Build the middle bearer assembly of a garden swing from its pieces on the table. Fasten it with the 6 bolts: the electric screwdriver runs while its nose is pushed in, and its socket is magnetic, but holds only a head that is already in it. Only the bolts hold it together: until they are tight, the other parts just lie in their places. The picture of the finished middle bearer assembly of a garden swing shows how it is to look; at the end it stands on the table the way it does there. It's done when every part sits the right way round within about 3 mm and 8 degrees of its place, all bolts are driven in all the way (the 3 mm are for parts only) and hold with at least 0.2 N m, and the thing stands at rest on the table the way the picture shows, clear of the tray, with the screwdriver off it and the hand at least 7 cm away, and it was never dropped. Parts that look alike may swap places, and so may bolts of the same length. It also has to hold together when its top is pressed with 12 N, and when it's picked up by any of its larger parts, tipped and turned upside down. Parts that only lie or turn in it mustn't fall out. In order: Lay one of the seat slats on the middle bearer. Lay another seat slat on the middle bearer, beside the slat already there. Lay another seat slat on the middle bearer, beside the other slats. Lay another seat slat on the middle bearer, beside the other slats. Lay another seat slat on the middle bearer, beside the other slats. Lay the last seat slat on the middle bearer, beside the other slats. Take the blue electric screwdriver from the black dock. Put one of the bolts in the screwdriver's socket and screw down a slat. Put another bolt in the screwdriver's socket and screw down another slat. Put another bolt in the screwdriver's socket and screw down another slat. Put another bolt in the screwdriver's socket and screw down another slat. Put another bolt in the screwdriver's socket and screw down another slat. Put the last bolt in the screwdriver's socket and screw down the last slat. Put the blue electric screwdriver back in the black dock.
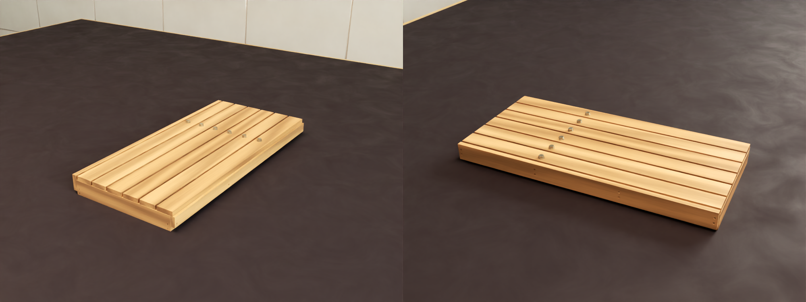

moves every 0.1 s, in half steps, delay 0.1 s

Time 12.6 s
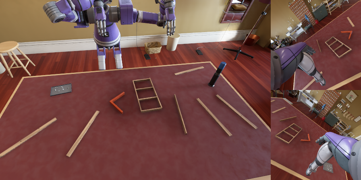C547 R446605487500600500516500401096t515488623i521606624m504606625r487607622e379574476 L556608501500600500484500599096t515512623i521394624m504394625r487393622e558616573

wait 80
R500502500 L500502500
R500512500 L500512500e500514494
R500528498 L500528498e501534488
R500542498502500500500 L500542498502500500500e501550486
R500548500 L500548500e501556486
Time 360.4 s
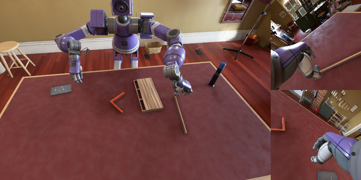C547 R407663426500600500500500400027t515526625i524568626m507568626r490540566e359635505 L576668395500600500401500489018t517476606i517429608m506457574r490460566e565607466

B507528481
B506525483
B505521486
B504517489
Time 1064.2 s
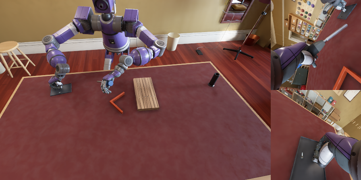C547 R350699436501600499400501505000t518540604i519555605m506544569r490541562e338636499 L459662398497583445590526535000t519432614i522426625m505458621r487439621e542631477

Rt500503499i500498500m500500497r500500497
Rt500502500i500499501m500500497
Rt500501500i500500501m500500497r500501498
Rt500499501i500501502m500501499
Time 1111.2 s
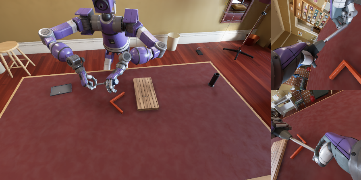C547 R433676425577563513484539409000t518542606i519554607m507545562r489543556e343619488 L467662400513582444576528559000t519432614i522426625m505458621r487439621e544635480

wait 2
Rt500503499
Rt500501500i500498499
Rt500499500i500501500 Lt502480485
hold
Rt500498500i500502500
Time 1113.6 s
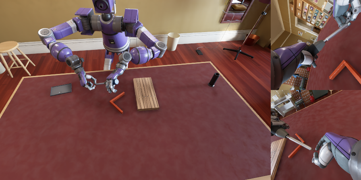C547 R430677426577563512483538409001t517535606i518559608m507543574r490540566e341620490 L468662400512582444576529559000t519432614i522426625m505458621r487439621e544635480

Rt500499500i500501500
R491500509
R479500518e483490517
R464502525498498504500 L508492499500498498500
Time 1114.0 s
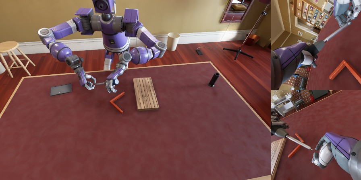C547 R429677428577563512483538409002t517535606i518560608m507543574r490540566e341620491 L468662400512582444576529559000t519432614i522426625m505458621r487439621e544635480

R448502528495496508500 L520484497500498494500
R435504519489490515500 L538480499495496484500
R430502505483486519500 L551480506492492477500
R426504498482484523500 L559482510492490471500e519476511
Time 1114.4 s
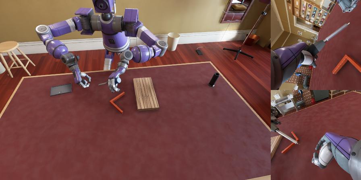C547 R417678432571570511485531406002t517534606i518560608m507543574r490540566e334617499 L474659400521579442577524560000t519432614i522426625m505458621r487439621e546633481

R423506496482484525500e478484532 L559482508492490469500
R423506494484482525500 L559480508491488467500
R425508496484482525500 L561478510489488467500
R425510496484482525500 L563478509489490467500
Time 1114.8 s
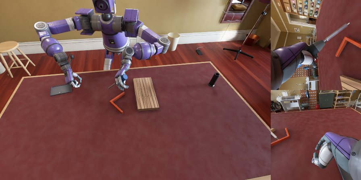C547 R399680431555583509493515401002t517534606i518560608m507543574r490540566e329615506 L488655402544566439575510565000t519432614i522426625m505458621r487439621e550629484

R425508492486482525500 L565480507490490469500
R425510492486480525500e491492519 L563480507490490469500
R427512491488480525500 L559482508490490469500
R427512489488478527500 L561482508490490469500
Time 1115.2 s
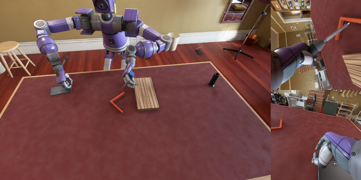C547 R382682429537593506506504400002t517534606i518560608m507543574r490540566e326614512 L503649403563547438572498570000t519432614i522426625m505458621r487439621e554626488

R429510489490478527500 L563484507490490469500
R427510491490478527500 L563480507488490467500
R427514495492480527500 L559480508488490469500
R433520495494480525500 L549492506490492475500
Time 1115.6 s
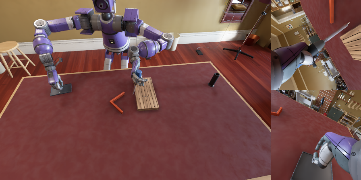C547 R365685427517598503522499402002t517534606i518560608m507543574r490540566e325614514 L517645405576524440564487576000t519432614i522426625m505458621r487439621e557625493

R443526492494480523500 L538504503493494481500
R460524495495486518500 L522514500497496488500
R472518498497490512500 L508518501m500506496
R484510499499494508500 L502514502
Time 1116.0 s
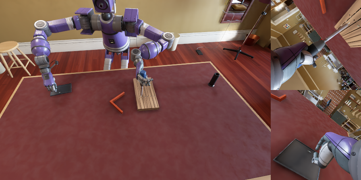C547 R353690426502600500534500406002t517534606i518560608m507543574r490540566e325616515 L525646405581511442559483579000t519432614i522426625m505458621r487439621e559626496

Lm500506497
R500500500 L498500500500500502500m500505498
L498498500
hold
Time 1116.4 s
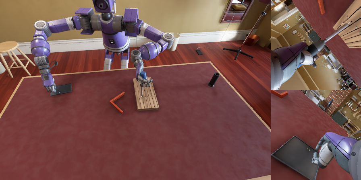C547 R352691425499600500535500406002t517534606i518560608m507543574r490540566e325616515 L525647405581511442559483579000t519432614i522426625m505458621r487439621e559626496

hold
hold
hold
hold
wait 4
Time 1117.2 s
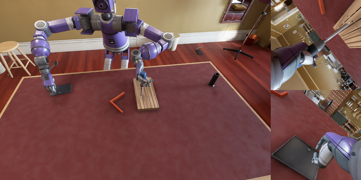C547 R352691425499600500535500406002t517534606i518560608m507543574r490540566e325616515 L525647405581511442559483579000t519432614i522426625m505458621r487439621e559626496

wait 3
L500500502
L500498506
L501496510
hold
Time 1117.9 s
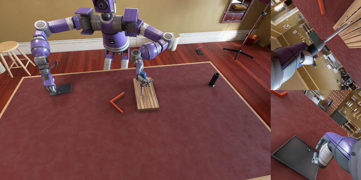C547 R352691425499600500535500406002t517534606i518560608m507543574r490540566e325616515 L525647406580511442559483579000t519432614i522426625m505458621r487439621e559626496

hold
hold
hold
hold
hold
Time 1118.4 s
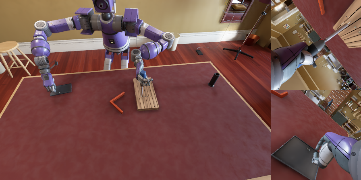C547 R352691425499600500535500406002t517534606i518560608m507543574r490540566e325616515 L525647407581511442559483579000t519432614i522426625m505458621r487439621e560626497

hold
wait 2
L500502500
L502506500
L502506500m500506496
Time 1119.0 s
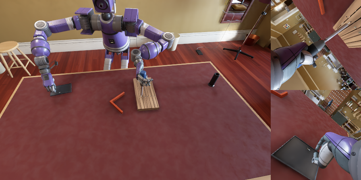C547 R352691425499600500535500406002t517534606i518560608m507543574r490540566e325616515 L525647407581511442559483579000t519432614i522426625m505458621r487439621e560626497

L502504500
Lm500506497
L500500502m500505498
L500500502
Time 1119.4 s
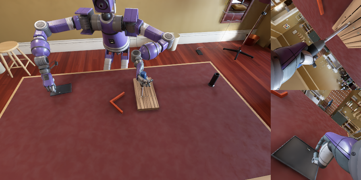C547 R352691425499600500535500406002t517534606i518560608m507543574r490540566e325616515 L525648407581511442559483579000t519432614i522426625m505459620r487439621e560626497

L500502502
L500504500
hold
hold
hold
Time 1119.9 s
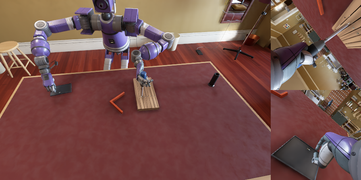C547 R352691426499600500535500406002t517534606i518560608m507543574r490540566e325616515 L525648407581511442559483579000t519432614i522426625m505458621r487439621e560627497

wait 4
L500500500
L500498500
L498496500
hold
L498496500
hold
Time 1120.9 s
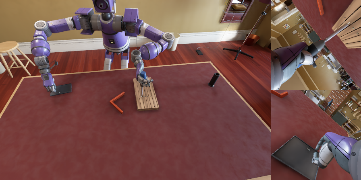C547 R352691425499600500535500406002t517534606i518560608m507543574r490540566e325616515 L525648407580511442559483579000t519432614i522426625m505458621r487439621e560626497

L500500500
L500504502
hold
L500500500
